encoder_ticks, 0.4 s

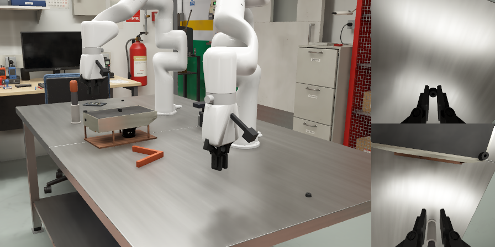R joints 49 1 -27 125 0 54 -80, 483 -155 179, 1 0 -100, 98 22 1, 25. L joints -29 16 -17 120 6 45 -122, 414 685 104, 0 1 -100, 96 29 0, 14. Camera 983 1499 439, -48 -84 -23, -87 50 0
2606,2058,1746,3466,2049,2665,1133,25,1723,2225,1854,3414,2114,2558,657,14

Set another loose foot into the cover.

2545,1872,1715,3632,1940,2669,1134,25,1815,2124,1898,3493,2066,2577,796,4
